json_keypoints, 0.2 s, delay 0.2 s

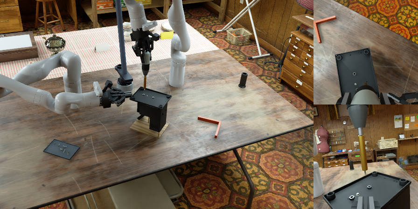R 401 -136 239, 0 100 -8, 99 -1 -12, 5. L 404 -41 429, 25 14 -96, 49 -87 0, 36. Camera 1738 -633 1211, -73 36 -58, 41 91 5
{"right": {"points": [400.9, -255.8, 248.8, 388.5, -136.1, 240.9, 413.0, -136.3, 238.0]}, "left": {"points": [373.2, -58.3, 544.3, 417.4, -65.8, 429.5, 389.8, -16.9, 429.4]}}

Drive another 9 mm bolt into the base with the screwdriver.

{"right": {"points": [399.1, -308.3, 251.0, 380.9, -192.3, 222.4, 406.4, -194.5, 211.1]}, "left": {"points": [376.5, -45.2, 542.5, 412.8, -45.9, 427.6, 407.5, -26.3, 427.6]}}
